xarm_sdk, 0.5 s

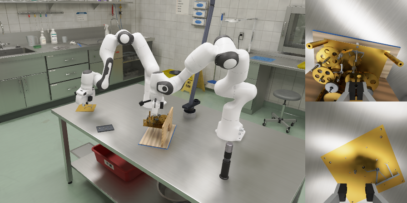R 505 -669 48, 4 -16 -99, -95 -31 1, 31. L 391 -17 147, 4 0 -100, -78 -63 -3, 2. Camera 1508 967 858, -68 -62 -39, -68 73 3
right.set_servo_cartesian([505.1, -669.4, 48.2, 179.5, -9.8, -71.9])
right.set_gripper_position(327)
left.set_servo_cartesian([390.9, -16.9, 147.4, -178.4, -1.4, -51.3])
left.set_gripper_position(22)

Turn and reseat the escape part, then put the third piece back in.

right.set_servo_cartesian([505.0, -669.5, 48.2, 179.5, -9.8, -71.9])
left.set_servo_cartesian([390.4, -16.8, 142.9, -178.6, -1.9, -51.8])
left.set_gripper_position(5)
